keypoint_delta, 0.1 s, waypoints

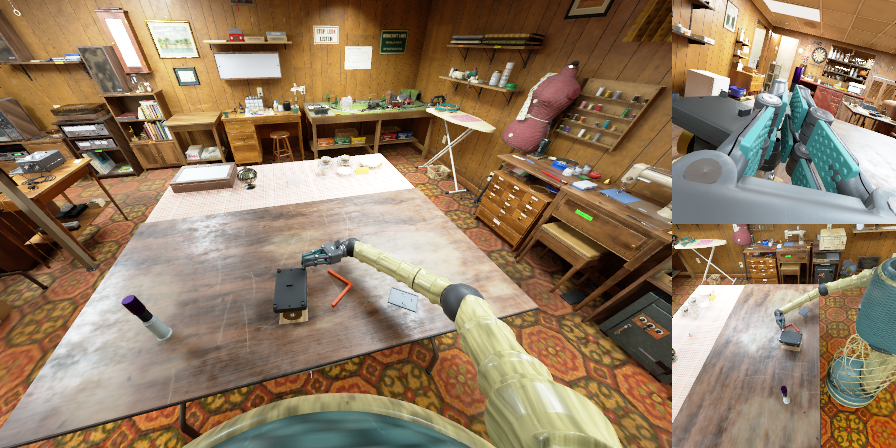R -117 674 597, -83 -21 -52, -53 1 85, 6. Camera 1590, 0 63 77, 100 0 0

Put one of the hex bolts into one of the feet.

R500503500497501504502501497
